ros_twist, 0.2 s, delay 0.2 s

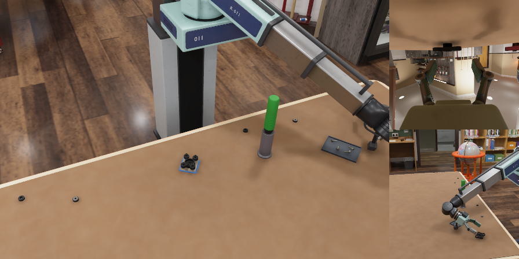R 557 414 49, -74 52 -44, -58 -81 2, 76. Base. Camera 1267 -573 879, -69 30 -66, 40 92 0

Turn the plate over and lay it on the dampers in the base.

twist: {linear: {x: 0.000, y: 0.000, z: 0.000}, angular: {x: 0.00, y: 0.00, z: 0.00}}
gripper: {position: 0.076}
cmd_vel: {linear: {x: 0.000, y: 0.000}, angular: {z: 0.00}}
